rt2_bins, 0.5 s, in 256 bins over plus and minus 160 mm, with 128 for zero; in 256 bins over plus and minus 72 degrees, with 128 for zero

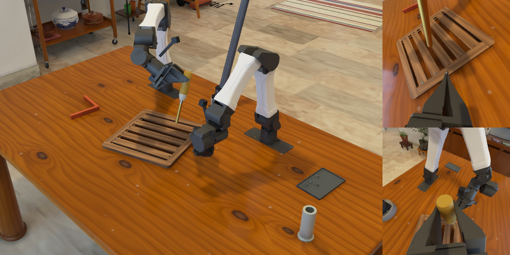R 270 71 262, -29 80 -52, 80 50 34, 31. L 325 148 72, 1 -73 -69, -84 36 -40, 1. Camera 1321 1198 1026, -58 -61 -54, -72 69 -2

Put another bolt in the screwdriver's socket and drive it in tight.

0 114 165 117 129 131 142 183 128 128 128 128 128 128 255
